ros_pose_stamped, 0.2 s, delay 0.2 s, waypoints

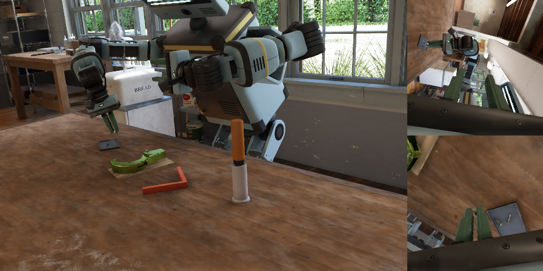R 470 -146 855, -24 12 -96, 70 -67 -25, 8. L 534 224 1103, -2 -100 0, 0 0 100, 38. Base. Camera 1262 1144 1264, -67 -68 -30, -70 71 -7
right_pose: {position: {x: 0.4701, y: -0.1463, z: 0.8550}, orientation: {x: -0.910, y: -0.392, z: 0.086, w: 0.103}}
right_gripper: {position: 0.0082}
left_pose: {position: {x: 0.5339, y: 0.2240, z: 1.1031}, orientation: {x: 0.709, y: -0.007, z: -0.008, w: 0.705}}
left_gripper: {position: 0.0378}
base: {forward: 0.0000, left: 0.0000, turn_left: 0.000}

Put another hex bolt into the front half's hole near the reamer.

right_pose: {position: {x: 0.5087, y: -0.0624, z: 0.8619}, orientation: {x: -0.838, y: -0.491, z: -0.109, w: 0.211}}
right_gripper: {position: 0.0002}
left_pose: {position: {x: 0.5339, y: 0.2229, z: 1.1029}, orientation: {x: 0.707, y: -0.009, z: -0.008, w: 0.707}}
base: {forward: -0.0002, left: -0.0003, turn_left: 0.000}
